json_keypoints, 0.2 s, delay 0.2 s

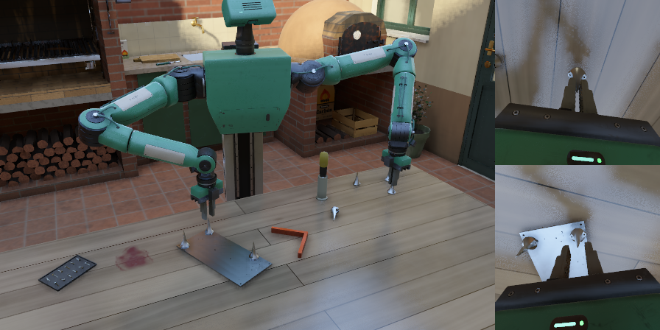R 406 -188 847, -2 -2 -100, -62 79 -1, 24. L 302 542 857, -1 0 -100, 96 28 -1, 7. Base. Camera 1727 -216 1637, -90 12 -42, 14 99 -2
{"right": {"points": [407.7, -185.8, 967.0, 419.3, -205.7, 847.2, 392.1, -171.0, 846.9]}, "left": {"points": [302.8, 542.2, 977.1, 314.8, 545.8, 857.0, 288.9, 538.1, 857.2]}, "base": [0.0, 0.0, 0.000]}

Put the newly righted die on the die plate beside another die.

{"right": {"points": [409.3, -230.4, 1032.3, 420.6, -250.2, 912.5, 393.4, -215.6, 912.3]}, "left": {"points": [347.6, 454.6, 980.3, 357.3, 455.9, 860.3, 337.4, 453.7, 860.3]}}
